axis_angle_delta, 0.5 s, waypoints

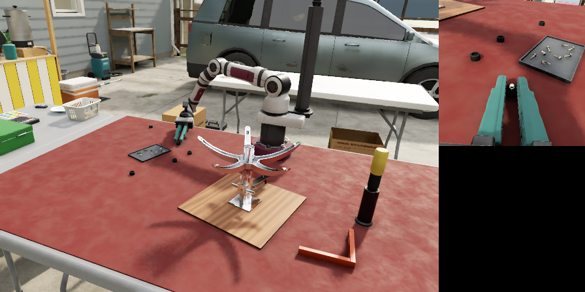R 82 -397 24, 92 22 -32, 22 -98 -4, 14. Camera 1217 218 557, -86 -32 -40, -36 93 3

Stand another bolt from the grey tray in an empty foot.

position: 0.0 0.0 0.6
